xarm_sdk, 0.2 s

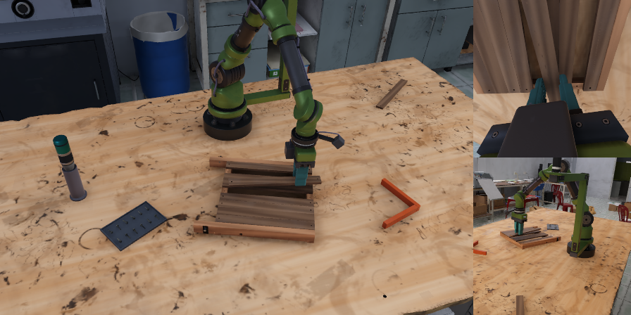R 389 91 72, 0 0 -100, -97 25 0, 26. Camera 1163 -335 857, -74 23 -64, 30 95 0
arm.set_servo_cartesian([388.7, 91.4, 72.1, -179.8, 0.0, -104.6])
arm.set_gripper_position(238)

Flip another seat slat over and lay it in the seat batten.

arm.set_servo_cartesian([404.5, 68.6, 68.1, -179.3, 0.0, -111.6])
arm.set_gripper_position(203)
